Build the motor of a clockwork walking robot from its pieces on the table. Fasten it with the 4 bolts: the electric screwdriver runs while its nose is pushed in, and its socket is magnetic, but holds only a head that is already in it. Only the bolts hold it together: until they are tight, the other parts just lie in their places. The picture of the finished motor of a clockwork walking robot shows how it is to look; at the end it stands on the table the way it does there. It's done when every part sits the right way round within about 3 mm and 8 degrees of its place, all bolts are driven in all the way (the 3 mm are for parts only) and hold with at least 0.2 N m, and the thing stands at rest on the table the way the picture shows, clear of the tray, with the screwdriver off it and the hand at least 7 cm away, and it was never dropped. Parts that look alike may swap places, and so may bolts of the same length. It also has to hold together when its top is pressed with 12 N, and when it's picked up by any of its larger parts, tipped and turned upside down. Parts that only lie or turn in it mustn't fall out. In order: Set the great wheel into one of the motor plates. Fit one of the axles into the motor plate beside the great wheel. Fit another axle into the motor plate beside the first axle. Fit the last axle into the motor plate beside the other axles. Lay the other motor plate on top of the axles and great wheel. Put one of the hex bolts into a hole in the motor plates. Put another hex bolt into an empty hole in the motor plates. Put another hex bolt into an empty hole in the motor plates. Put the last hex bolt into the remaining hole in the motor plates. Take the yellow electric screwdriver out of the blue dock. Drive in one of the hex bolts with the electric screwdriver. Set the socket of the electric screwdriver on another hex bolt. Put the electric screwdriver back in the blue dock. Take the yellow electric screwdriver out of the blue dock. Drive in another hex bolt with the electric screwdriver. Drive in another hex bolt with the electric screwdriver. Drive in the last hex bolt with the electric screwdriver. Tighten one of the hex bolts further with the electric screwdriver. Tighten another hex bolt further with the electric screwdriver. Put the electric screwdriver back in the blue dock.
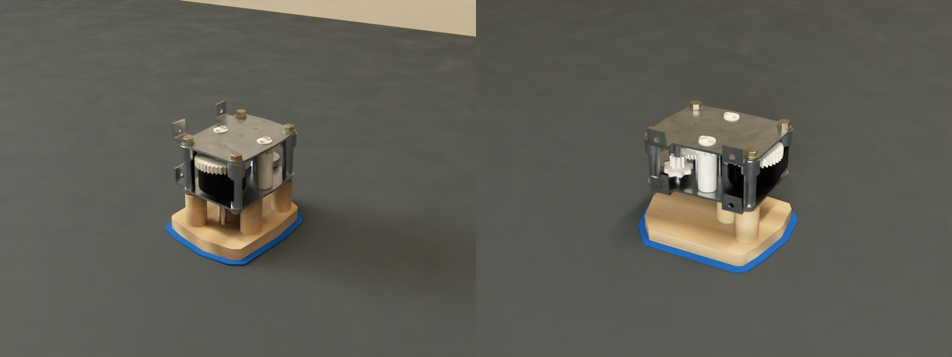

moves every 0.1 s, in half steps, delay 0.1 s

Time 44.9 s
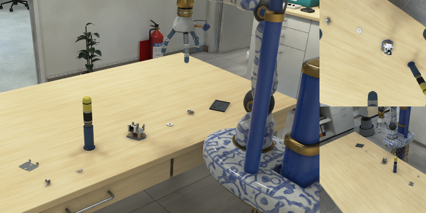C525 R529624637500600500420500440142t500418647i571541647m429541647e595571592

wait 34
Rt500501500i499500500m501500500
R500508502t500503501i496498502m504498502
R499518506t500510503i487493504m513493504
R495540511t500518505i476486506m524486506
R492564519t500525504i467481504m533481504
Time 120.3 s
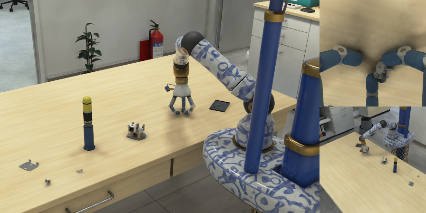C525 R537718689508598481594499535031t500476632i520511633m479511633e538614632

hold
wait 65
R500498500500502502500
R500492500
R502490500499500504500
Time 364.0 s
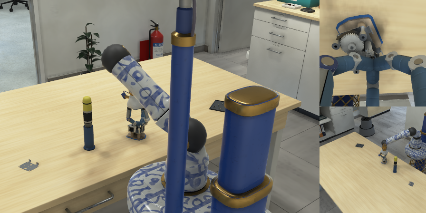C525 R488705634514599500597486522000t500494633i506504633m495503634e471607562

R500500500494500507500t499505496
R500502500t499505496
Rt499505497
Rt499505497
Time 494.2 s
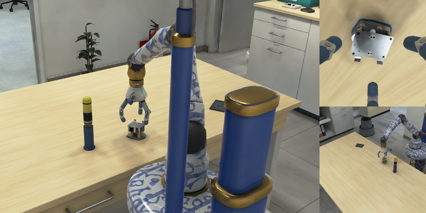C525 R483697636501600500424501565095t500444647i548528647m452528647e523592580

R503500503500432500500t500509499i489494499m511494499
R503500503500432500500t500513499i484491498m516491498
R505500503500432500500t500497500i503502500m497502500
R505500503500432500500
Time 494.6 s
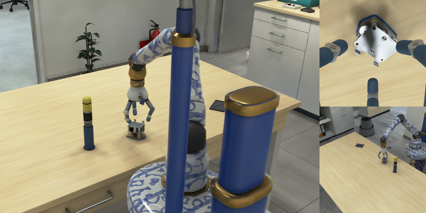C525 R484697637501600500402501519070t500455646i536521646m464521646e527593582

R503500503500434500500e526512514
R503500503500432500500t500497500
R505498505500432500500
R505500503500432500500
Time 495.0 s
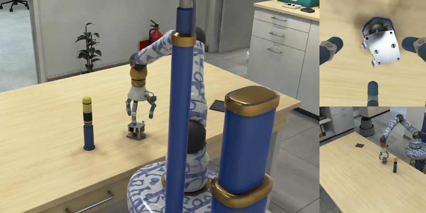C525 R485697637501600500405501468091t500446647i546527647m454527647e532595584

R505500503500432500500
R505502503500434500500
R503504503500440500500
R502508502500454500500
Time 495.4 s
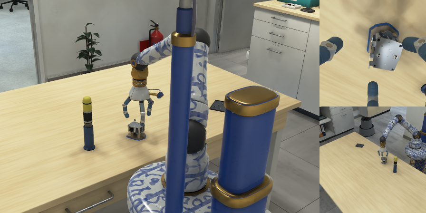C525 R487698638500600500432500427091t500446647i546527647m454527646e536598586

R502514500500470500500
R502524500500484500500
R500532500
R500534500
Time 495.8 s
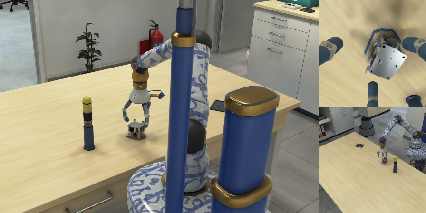C525 R487702638500600500448500415091t500446647i547527647m454527646e538601588

R498532502
R498522502
R498512502
R500504502
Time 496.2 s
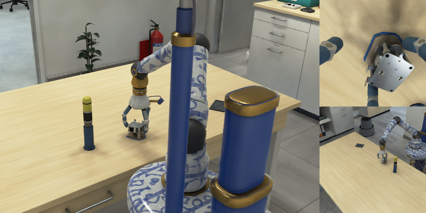C525 R487708639500600500448500415091t500446647i547527647m454527646e537604591

hold
R500500500
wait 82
R499500504
R499500506
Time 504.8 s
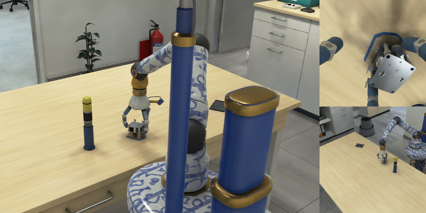C525 R486708639500600500448500415091t500446647i547527647m454527646e537604591

hold
hold
hold
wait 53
R502500502
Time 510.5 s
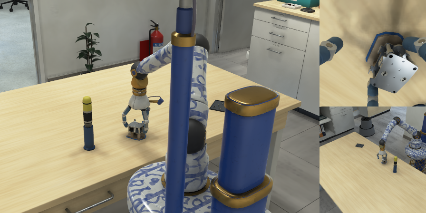C525 R486708640500600500448500415092t500446647i547527647m454527646e537604591

hold
hold
hold
hold
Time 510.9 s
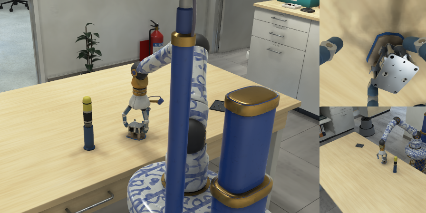C525 R487708640500600500448500415092t500446647i547527647m454527646e537605592

hold
hold
hold
hold
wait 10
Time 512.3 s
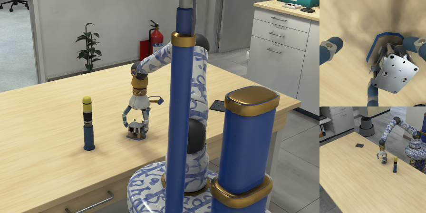C525 R486708640500600500448500415092t500446647i547527647m454527646e537605592

hold
hold
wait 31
R502498498
R505494497
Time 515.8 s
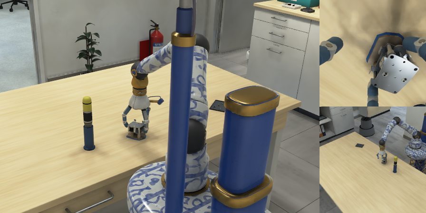C525 R487708640500600500448500415092t500446647i547527647m454527646e537605592

R505488497
R500476498
R498464500
R500458500500504500500
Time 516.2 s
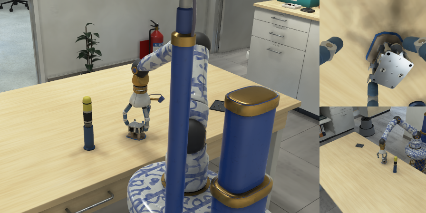C525 R487704639500600500448500415092t500446647i547527647m454527646e538603590

R500460498500508500500e505486487
R499472496500524500500
R497486493498544500500
R495496493498556500500
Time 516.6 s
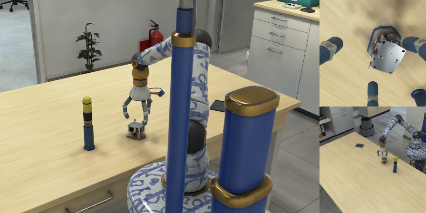C525 R487697639500600501437501423092t500446647i547527647m454527646e538599587

R495500493500560500500
R496500491500562500500
R494500490500564500500
R494498490500564500500
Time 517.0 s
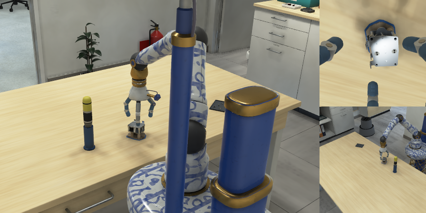C525 R486697637500600500409500459092t500446647i547527647m454527646e534596584

R496498489500562500500
R496498491500562500500
R496500491500562500500
R496500491500558500500e489494494
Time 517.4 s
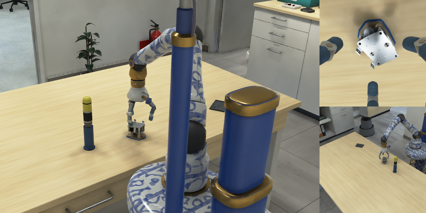C525 R484697635501600500400501505092t500446647i547527647m454527646e529593582

R495500493500550500500
R497500495498536500500
R498500498498522500500
R500500498500510500500
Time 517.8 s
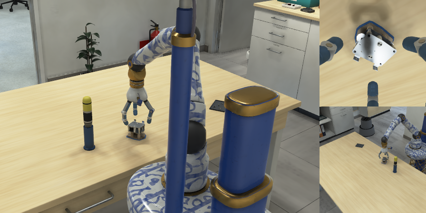C525 R484697634501600499407501537092t500446647i547527647m454527646e527592580

hold
hold
R500498500500500500500
hold
Rm499500500
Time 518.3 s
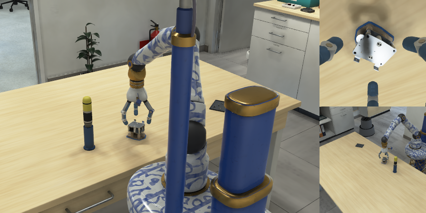C525 R484697633501600500408501540092t500446647i547527647m454527646e527592580

Rt500494501i505503501m495503501
Rt500487502i513508502m486508502
R500500500t500478501i520511501m480511501
Rt500481500i519511499m481511499
Rt500488499
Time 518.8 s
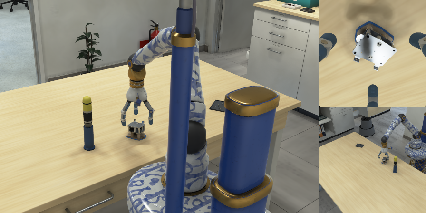C525 R484697633501600500408501540120t500433648i559534649m441534649e527592580

Rt500492498
hold
Rt500498499
hold
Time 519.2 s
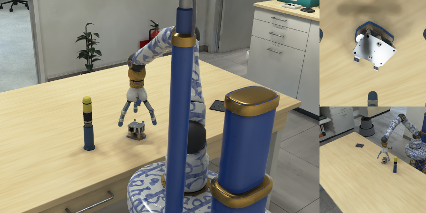C525 R484697633501600500408501540142t500418647i571541647m429541647e527592580

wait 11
Rt500504500i497498500m503498500
Rt500510500i492496500m508496500
Rt500507501i497498501m503499501
Rt500509502i489494503m511494503
Rt500518503i475486504m525485504
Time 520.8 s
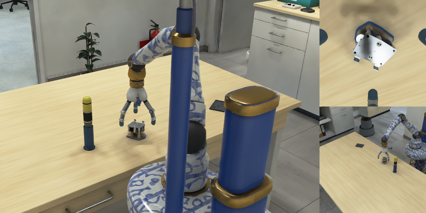C525 R484697633501600500408501540134t500426647i565538647m435538647e527592580

Rt500529502i460477501m540477501
Rt500526500i465480497m535480497
Rt500520497i475486493m524486493
Rt500477497i530517497m470517497
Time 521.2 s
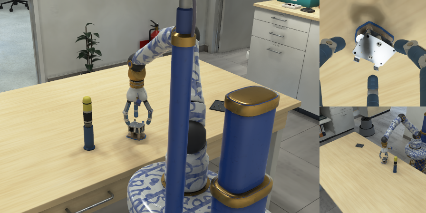C525 R484697633501600500408501540064t500453650i531518650m469518650e527592580

hold
hold
hold
Rt500497499
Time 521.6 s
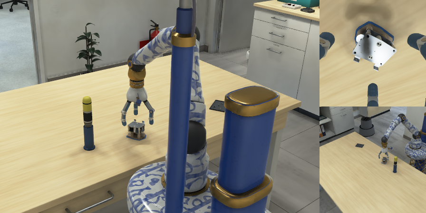C525 R484697633501600500408501540117t500432647i557533648m443533648e527592580

hold
hold
hold
Rt500508500i498499499m502499499
Rt500510500i493496499m507496499
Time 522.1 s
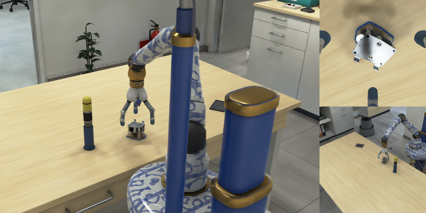C525 R484697633501600500408501540125t500429646i561535647m439535647e527592580

Rt500508501i491495500m509494500
Rt500502500i496497500m504497500
Rt500499500i496498500m504498500
hold
Rt500502500m502499500
Rt500502500
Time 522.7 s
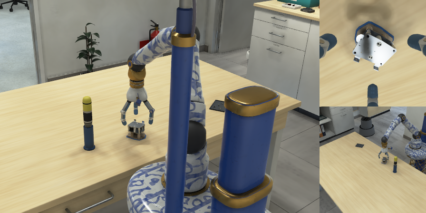C525 R484697633501600500408501540105t500438646i552530646m448530646e527592580

Rt500506500i492495500m508495500
Rt500511501i484490500m516491500
Rt500518500i476486498m524486498
Rt500527497i468482492m532482492
Rt500527494i471484490m529484490
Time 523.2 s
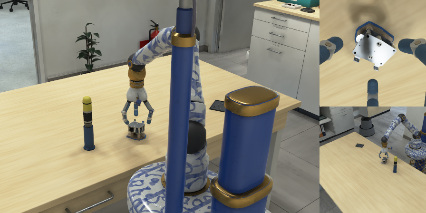C525 R484697633501600500408501540076t500449647i538522646m462522646e527592580

Rt500492500i515509502m484509502
hold
Ri526515506
hold
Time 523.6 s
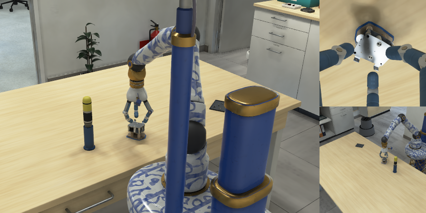C525 R484697633501600500408501540063t500457646i532519646m467519646e527592580

hold
R500502500
R500506500
R500512500t500503500i497498500m503498500
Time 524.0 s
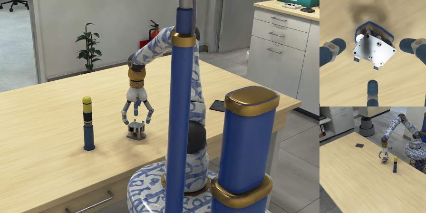C525 R484697633501600500408501540084t500450646i543525647m456525647e527592580

R500520500t500504500i495497500m505497500
R500524500t500514498i483490497m517490497
R500520500t500524495i472483491m529484492
R500514500t500498500i503501500m498501500
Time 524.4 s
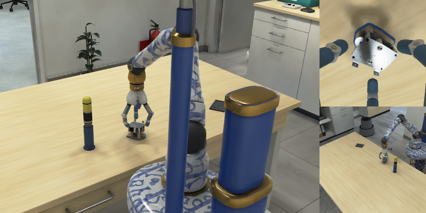C525 R484701633501600499408501540071t500456646i537522646m462522646e526593582

Rt500490502m489506502
Rt500484503i515510503m487509502
Rt500494501m493505501
Rt500499500i502502500m499501500
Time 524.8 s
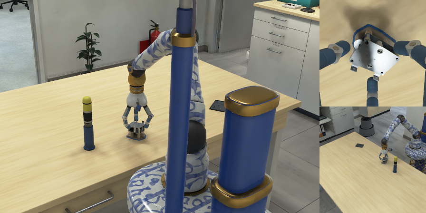C525 R484703633501600499408501540073t500455646i538522646m461522646e526594582

hold
hold
Ri499499500
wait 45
Rt500501500i499500500m501500500
Ri499499500m501499500
Rt500505499i494497499m506497499
Ri494496499m506496499
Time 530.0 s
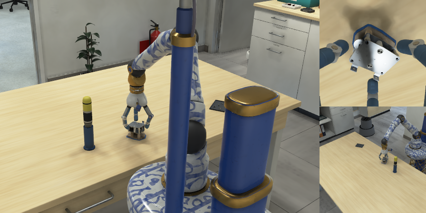C525 R484703633501600500408501540075t500454646i540523646m460523646e526594582

Rt500505499i494497499m506497499
Rt500500501i501501501m499500501
Ri500500501m500500501
Rt500500501i499499501m501499501
Rt500505499i494496499m506497499
Rt500505499i494496499m506497499
